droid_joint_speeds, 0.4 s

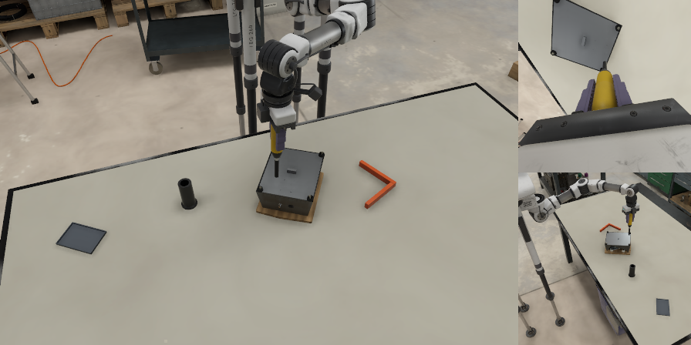R joints -7 106 91 66 75 96 30, 799 -281 276, -1 -1 -100, 100 1 -1, 30. Torso joints 639. Base. Camera 1526 -526 954, -67 18 -72, 30 95 -4

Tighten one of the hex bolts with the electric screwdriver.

[-0.05, -0.06, -0.03, -0.17, 0.10, 0.06, 1.34, 0.82, 0.000, 0.000, 0.000, 0.000]
